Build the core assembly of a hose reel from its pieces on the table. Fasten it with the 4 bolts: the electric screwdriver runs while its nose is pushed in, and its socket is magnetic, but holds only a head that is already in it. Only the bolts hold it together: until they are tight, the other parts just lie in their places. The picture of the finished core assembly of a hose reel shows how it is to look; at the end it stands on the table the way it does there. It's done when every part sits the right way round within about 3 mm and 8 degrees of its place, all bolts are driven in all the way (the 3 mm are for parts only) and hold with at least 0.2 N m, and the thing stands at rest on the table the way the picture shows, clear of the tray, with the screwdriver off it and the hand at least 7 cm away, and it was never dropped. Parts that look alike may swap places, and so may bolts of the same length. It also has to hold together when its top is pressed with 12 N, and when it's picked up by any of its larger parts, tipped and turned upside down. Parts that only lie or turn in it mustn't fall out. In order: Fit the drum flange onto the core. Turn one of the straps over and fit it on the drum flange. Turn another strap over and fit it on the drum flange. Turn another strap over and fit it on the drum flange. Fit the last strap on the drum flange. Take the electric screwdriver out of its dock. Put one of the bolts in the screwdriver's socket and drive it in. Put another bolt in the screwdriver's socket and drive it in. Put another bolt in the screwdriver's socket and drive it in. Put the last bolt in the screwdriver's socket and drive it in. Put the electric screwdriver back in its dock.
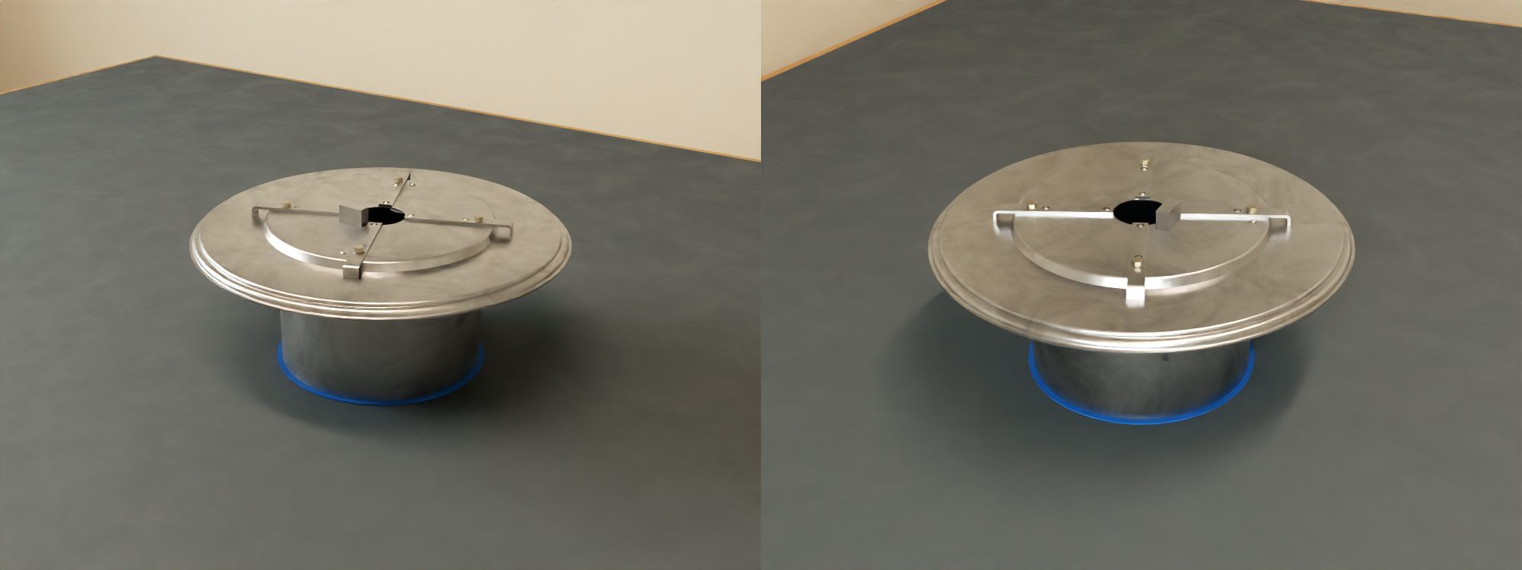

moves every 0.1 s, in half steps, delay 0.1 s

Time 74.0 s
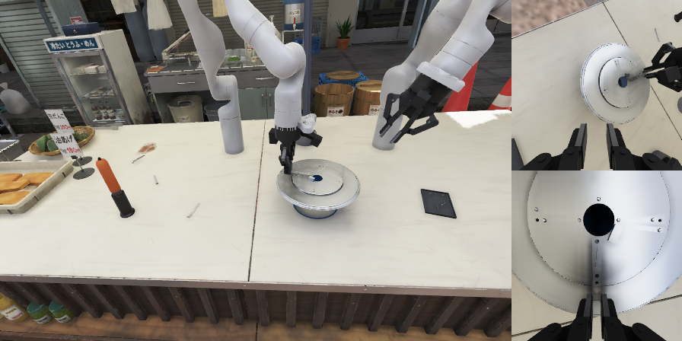C536 R517609410500600498467499406008e461480440 L581575392454589505435463566023e655472449

R502500499 L546512504471558493500
L547510506474558494500
L548510507475558493500e542520501
L548510507475558493500
L539508508480550493500
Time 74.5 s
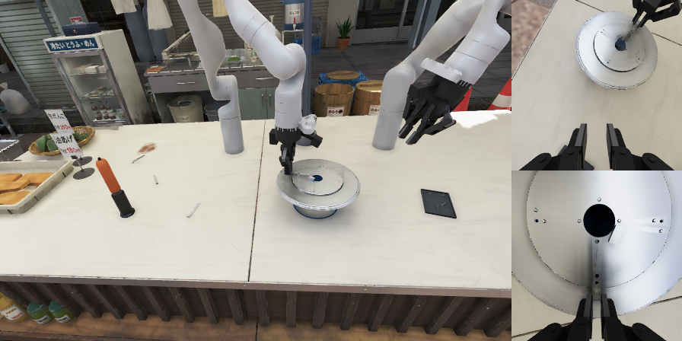C536 R517609409500600498467499406008e462480439 L594578393461592503480488597023e671478448

L530506504485536494500
L515504503492520498500
R500500500
hold
L498500501502500499500
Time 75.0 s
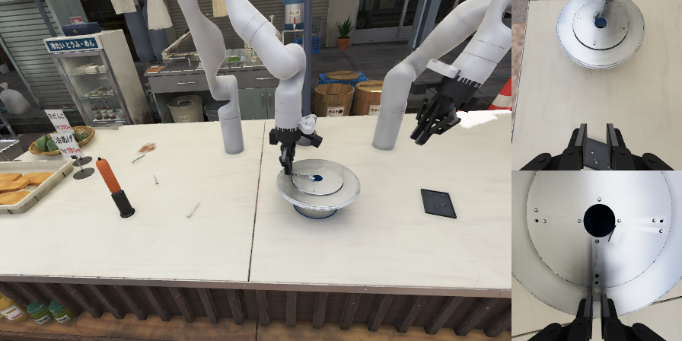C536 R517609410501600498467499406008e462480439 L600579394465594502508501600023e677481449

hold
hold
hold
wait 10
R499500498501500502500
R498502497502500503500
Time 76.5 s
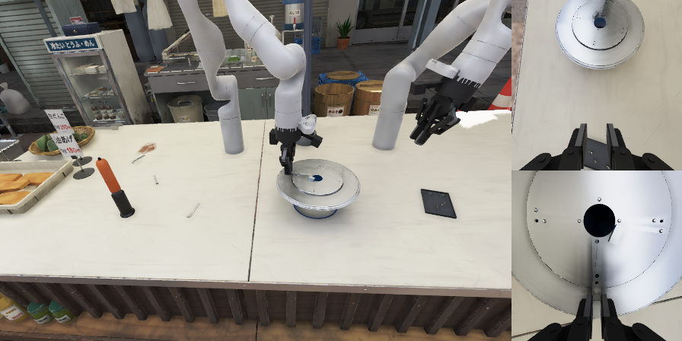C536 R517609410501600498467499406008e462480439 L600579394466594503508500600023e677481449

R498504497502500503500
R499504498
R499504498
hold
R500504500
